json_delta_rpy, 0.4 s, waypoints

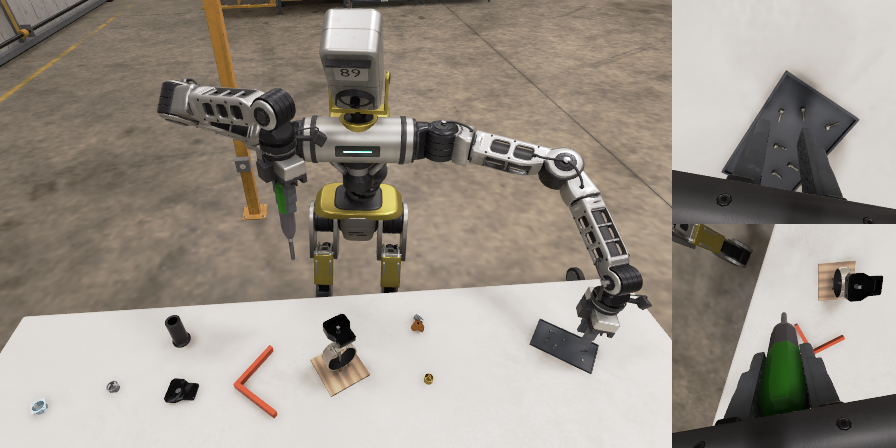R 371 -143 430, 1 0 -100, 74 67 0, 30. L 399 590 48, 1 -1 -100, 98 -20 1, 27. Base. Camera 1024 25 944, -75 -7 -65, -7 100 -3

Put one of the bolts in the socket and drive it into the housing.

{"right": {"position": {"x": -16.2, "y": 73.2, "z": 26.4}, "rotation": {"roll": -0.1, "pitch": 0.1, "yaw": 0.0}, "grip": 0.01}, "left": {"position": {"x": 0.2, "y": 0.1, "z": -3.8}, "rotation": {"roll": 0.0, "pitch": 0.1, "yaw": 0.0}}}
